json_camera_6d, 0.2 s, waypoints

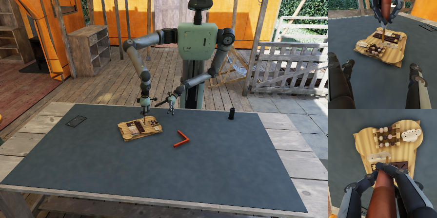R -154 25 1606, -11 80 59, 33 59 -74, 28, tips 0 -16 144, 23 -5 145, 0 29 147, -23 -1 145. L -13 -1 1740, -65 69 -33, -70 -37 61, 126, tips 0 76 145, 23 -102 130, 0 -74 147, -23 -102 129. Base. Camera 987, 0 -86 -52
{"right": {"position": [-0.154, 0.025, 1.606], "rotation": [0.938, -0.113, 0.328, 0.329, 0.591, -0.737], "gripper": 0.028, "thumb": [0.000, -0.016, 0.144], "index": [0.023, -0.005, 0.145], "middle": [0.000, 0.029, 0.147], "ring": [-0.023, -0.001, 0.145]}, "left": {"position": [-0.013, -0.001, 1.740], "rotation": [-0.301, -0.627, -0.719, -0.700, -0.367, 0.613], "gripper": 0.126, "thumb": [0.000, 0.076, 0.145], "index": [0.023, -0.102, 0.130], "middle": [0.000, -0.074, 0.147], "ring": [-0.023, -0.102, 0.129]}, "base": [0.000, 0.000, 0.000]}

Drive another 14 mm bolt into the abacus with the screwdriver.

{"right": {"position": [-0.154, 0.027, 1.611], "rotation": [0.940, -0.127, 0.317, 0.332, 0.564, -0.756], "gripper": 0.013, "thumb": [0.000, -0.014, 0.143], "index": [0.023, -0.002, 0.146], "middle": [0.000, 0.014, 0.145], "ring": [-0.023, 0.003, 0.147]}, "left": {"position": [-0.013, -0.001, 1.740], "rotation": [-0.301, -0.627, -0.719, -0.700, -0.367, 0.613], "gripper": 0.126, "thumb": [0.000, 0.076, 0.145], "index": [0.023, -0.103, 0.128], "middle": [0.000, -0.074, 0.147], "ring": [-0.023, -0.102, 0.129]}, "base": [0.000, 0.000, 0.000]}
